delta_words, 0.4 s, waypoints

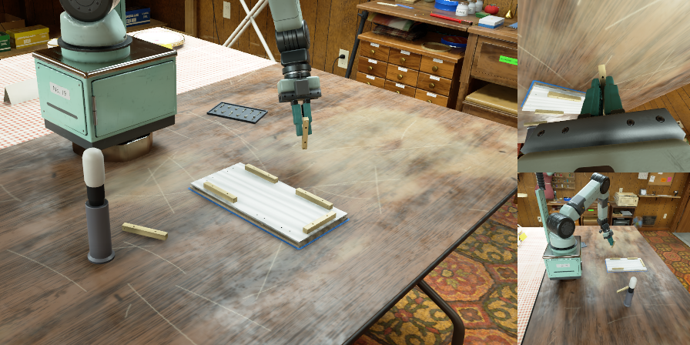R 134 575 1340, 16 88 -45, 98 -10 16, 10. Camera 655, 2 46 89, 100 -5 0

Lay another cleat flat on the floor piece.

R left 60 up 3 near 36 tipaway 26 cw 14 tipright 3 close 10
